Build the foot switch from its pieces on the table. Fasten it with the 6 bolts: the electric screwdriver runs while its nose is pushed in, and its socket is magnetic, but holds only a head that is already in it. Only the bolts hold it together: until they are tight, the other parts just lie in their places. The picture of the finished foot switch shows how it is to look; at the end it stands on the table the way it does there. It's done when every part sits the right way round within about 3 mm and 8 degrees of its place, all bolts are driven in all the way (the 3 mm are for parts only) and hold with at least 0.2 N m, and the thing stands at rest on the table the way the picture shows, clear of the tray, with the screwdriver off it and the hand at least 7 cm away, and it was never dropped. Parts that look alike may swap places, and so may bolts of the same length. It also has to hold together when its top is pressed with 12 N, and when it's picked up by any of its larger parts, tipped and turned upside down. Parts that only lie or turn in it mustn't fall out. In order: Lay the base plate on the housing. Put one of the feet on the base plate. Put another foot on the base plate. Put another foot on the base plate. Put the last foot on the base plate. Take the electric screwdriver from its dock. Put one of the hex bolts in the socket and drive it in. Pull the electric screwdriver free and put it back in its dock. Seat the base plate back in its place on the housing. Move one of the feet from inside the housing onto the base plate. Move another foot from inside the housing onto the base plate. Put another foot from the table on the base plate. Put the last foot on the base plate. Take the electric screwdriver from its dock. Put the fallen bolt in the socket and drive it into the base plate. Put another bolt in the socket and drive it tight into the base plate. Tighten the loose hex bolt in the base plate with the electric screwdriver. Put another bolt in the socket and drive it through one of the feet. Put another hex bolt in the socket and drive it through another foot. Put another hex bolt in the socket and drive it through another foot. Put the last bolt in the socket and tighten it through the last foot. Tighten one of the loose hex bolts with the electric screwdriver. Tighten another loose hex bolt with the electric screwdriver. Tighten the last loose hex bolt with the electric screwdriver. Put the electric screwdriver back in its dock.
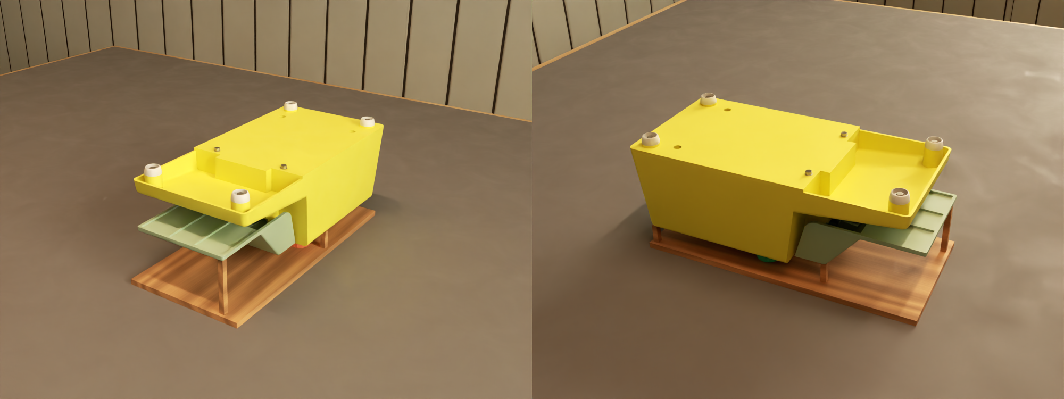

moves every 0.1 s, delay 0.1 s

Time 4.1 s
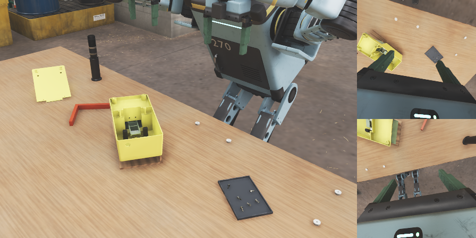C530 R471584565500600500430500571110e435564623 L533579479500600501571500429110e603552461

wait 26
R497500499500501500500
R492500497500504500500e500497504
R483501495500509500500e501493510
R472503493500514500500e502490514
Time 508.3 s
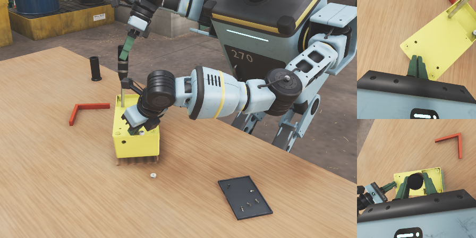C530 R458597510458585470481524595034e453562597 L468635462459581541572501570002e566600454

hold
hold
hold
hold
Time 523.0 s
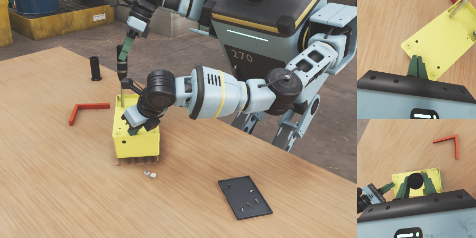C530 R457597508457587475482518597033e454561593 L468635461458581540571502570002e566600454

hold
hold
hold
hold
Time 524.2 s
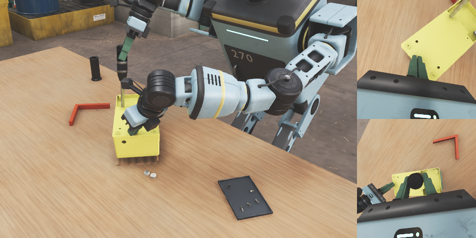C530 R457597509457587475482519597033e454561593 L468635461458581540571502570002e566600454

hold
hold
hold
hold
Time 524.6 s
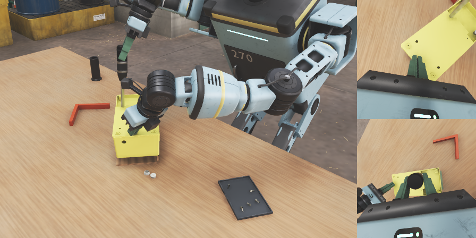C530 R457597509457587475482519597033e454561593 L468635461458581540571502570002e566600454

hold
hold
hold
hold
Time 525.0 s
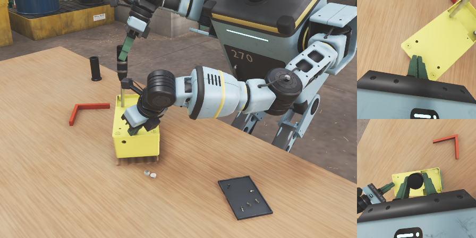C530 R457597509457587475482519597033e454561593 L468635461458581540571502570002e566600454

hold
hold
hold
hold
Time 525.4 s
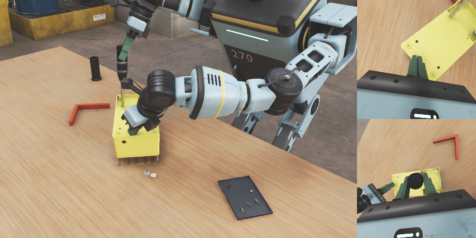C530 R457597509457587475482519597033e454561593 L468635461458581540571502570002e566600454

hold
hold
hold
hold
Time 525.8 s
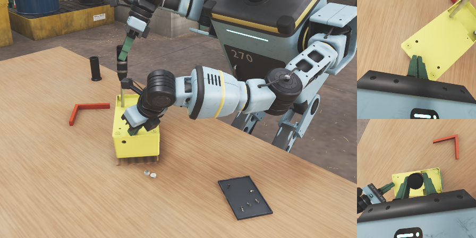C530 R457597509457587475482519597033e454561593 L468635461458581540571502570002e566600454

hold
hold
hold
hold
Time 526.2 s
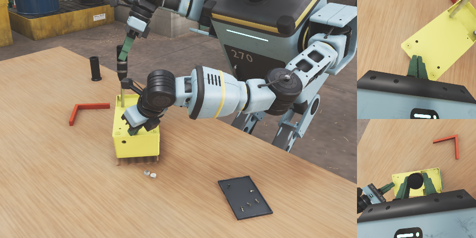C530 R457597509457587475482519597033e454561593 L468635461458581540571502570002e566600454

hold
hold
hold
hold
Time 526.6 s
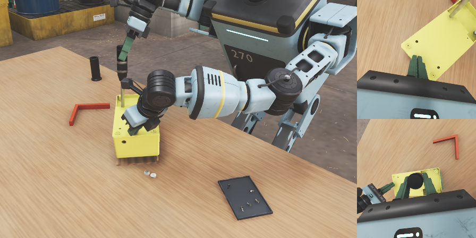C530 R457597509457587475482519597033e454561593 L468635461458581540571502570002e566600454

hold
hold
hold
hold
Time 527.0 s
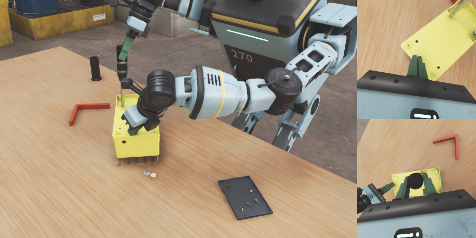C530 R457597509457587475482519597033e454561593 L468635461458581540571502570002e566600454

hold
hold
hold
hold
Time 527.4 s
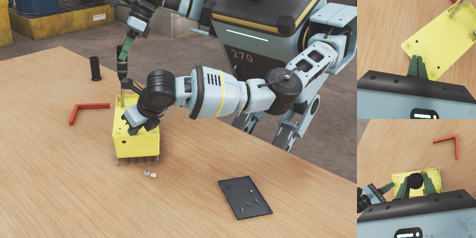C530 R457597509457587475482519597033e454561593 L468635461458581540571502570002e566600454

hold
hold
hold
hold
